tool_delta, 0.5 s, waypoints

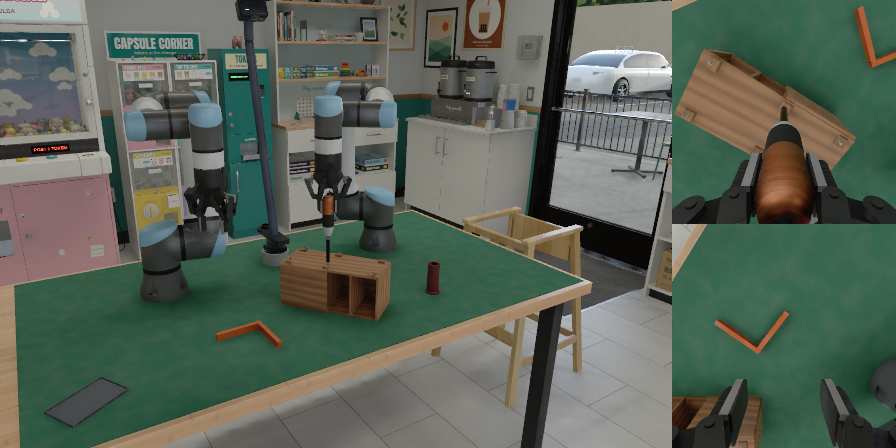R -309 428 1266, 0 100 0, -94 0 33, 55. L -21 423 1434, 0 100 0, -98 0 -19, 33. Camera 758, 0 32 95, 100 0 0

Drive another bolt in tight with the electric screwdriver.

L499500503500500500467
